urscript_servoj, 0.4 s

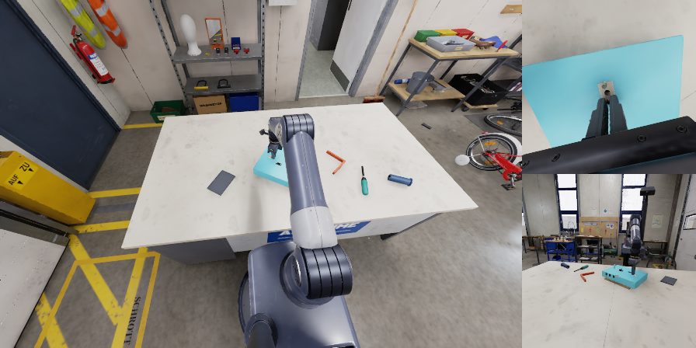R joints 0 76 43 0 61 115, 685 2 83, -1 0 -100, 90 -43 -1, 6. Torso joints 586. Base. Head -6 54. Camera 15 146 843, 58 -6 -81, -10 -99 0
servoj([-0.0027, 1.3289, 0.7554, -0.0004, 1.0583, 2.0120])
rq_move(241)
set_torso([0.586])
set_base([0.000, 0.000, 0.0000])
set_head([-0.1031, 0.9414])

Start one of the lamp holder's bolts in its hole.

servoj([-0.0015, 1.3291, 0.7577, 0.0056, 1.0554, 2.6203])
rq_move(247)
set_base([0.000, 0.000, 0.0001])
